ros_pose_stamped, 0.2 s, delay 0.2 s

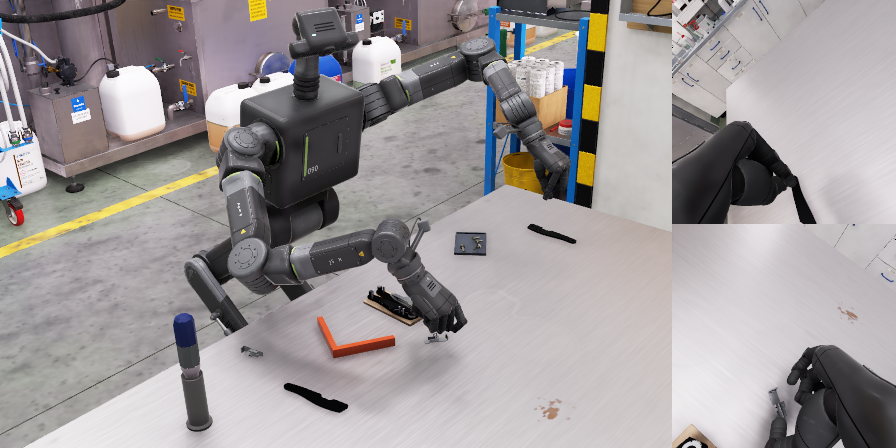R 620 -194 34, -19 17 -97, 97 18 -16, 25, tips 16 19 106, 16 75 108, 6 43 75, -10 40 66, -21 39 59. L 560 309 132, 0 0 -100, -100 0 0, 0, tips 7 -49 122, 18 -43 123, 6 -44 74, -10 -41 66, -21 -39 60. Base. Camera 1520 -1324 973, -65 62 -44, 71 70 -5
right_pose: {position: {x: 0.6195, y: -0.1942, z: 0.0342}, orientation: {x: -0.641, y: -0.757, z: -0.002, w: 0.129}}
right_gripper: {position: 0.0251}
right_thumb: {thumb_x: 0.0159, thumb_y: 0.0188, thumb_z: 0.1062}
right_index: {index_x: 0.0163, index_y: 0.0746, index_z: 0.1076}
right_middle: {middle_x: 0.0061, middle_y: 0.0432, middle_z: 0.0746}
right_ring: {ring_x: -0.0100, ring_y: 0.0399, ring_z: 0.0663}
right_little: {little_x: -0.0210, little_y: 0.0395, little_z: 0.0594}
left_pose: {position: {x: 0.5603, y: 0.3089, z: 0.1317}, orientation: {x: 0.708, y: -0.707, z: 0.000, w: 0.001}}
left_gripper: {position: 0.0000}
left_thumb: {thumb_x: 0.0074, thumb_y: -0.0486, thumb_z: 0.1220}
left_index: {index_x: 0.0181, index_y: -0.0428, index_z: 0.1227}
left_middle: {middle_x: 0.0061, middle_y: -0.0437, middle_z: 0.0738}
left_ring: {ring_x: -0.0098, ring_y: -0.0406, ring_z: 0.0657}
left_little: {little_x: -0.0213, little_y: -0.0393, little_z: 0.0595}
base: {forward: 0.0000, left: 0.0000, turn_left: 0.000}

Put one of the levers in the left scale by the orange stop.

right_pose: {position: {x: 0.6216, y: -0.1930, z: 0.0315}, orientation: {x: -0.518, y: -0.838, z: -0.005, w: 0.172}}
right_gripper: {position: 0.0253}
right_thumb: {thumb_x: 0.0159, thumb_y: 0.0186, thumb_z: 0.1062}
right_index: {index_x: 0.0161, index_y: 0.0746, index_z: 0.1075}
right_middle: {middle_x: 0.0061, middle_y: 0.0433, middle_z: 0.0749}
right_ring: {ring_x: -0.0100, ring_y: 0.0400, ring_z: 0.0666}
right_little: {little_x: -0.0213, little_y: 0.0395, little_z: 0.0588}
left_pose: {position: {x: 0.5603, y: 0.3091, z: 0.1315}, orientation: {x: 0.708, y: -0.707, z: 0.000, w: 0.001}}
left_thumb: {thumb_x: 0.0150, thumb_y: -0.0428, thumb_z: 0.1244}
left_index: {index_x: 0.0166, index_y: -0.0501, index_z: 0.1255}
left_middle: {middle_x: 0.0061, middle_y: -0.0436, middle_z: 0.0742}
left_ring: {ring_x: -0.0098, ring_y: -0.0406, ring_z: 0.0651}
left_little: {little_x: -0.0212, little_y: -0.0393, little_z: 0.0597}
base: {forward: 0.0000, left: -0.0001, turn_left: 0.000}
